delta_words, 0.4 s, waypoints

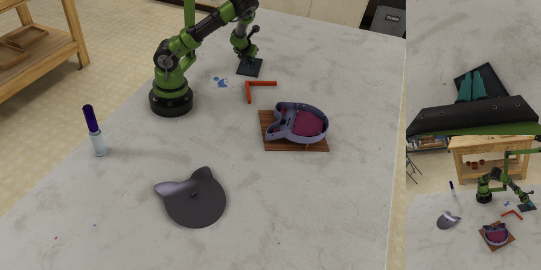R 231 789 1307, 38 74 55, 83 0 -56, 7. Camera 811, 1 70 71, 100 -1 0

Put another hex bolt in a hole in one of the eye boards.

R up 4 tipaway 0 close 3
